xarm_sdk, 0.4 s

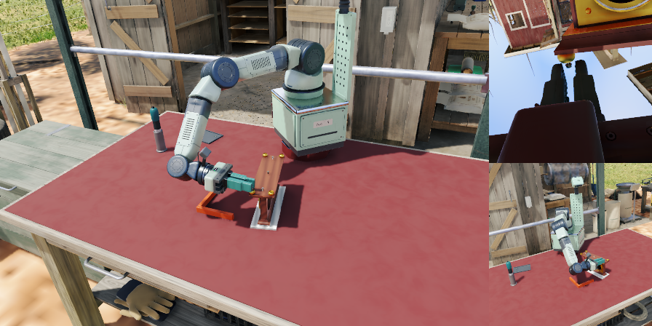R 359 384 155, -77 63 -8, -64 -77 0, 12. Camera 602 1270 760, -22 -84 -50, -95 29 -7
arm.set_servo_cartesian([358.8, 384.2, 155.4, -178.0, 85.1, -37.6])
arm.set_gripper_position(109)

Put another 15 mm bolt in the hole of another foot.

arm.set_servo_cartesian([360.5, 383.2, 163.4, -177.9, 85.1, -37.5])
